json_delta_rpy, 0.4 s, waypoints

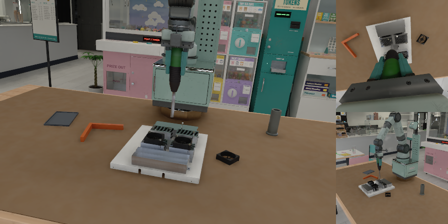R 359 15 269, 0 0 -100, 1 100 0, 37. Camera 1210 152 428, -93 -17 -33, -20 98 7

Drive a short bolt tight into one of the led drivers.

{"arm": {"position": {"x": -11.7, "y": -5.2, "z": -13.0}, "rotation": {"roll": -0.1, "pitch": 0.2, "yaw": 0.0}, "grip": 0.00}}
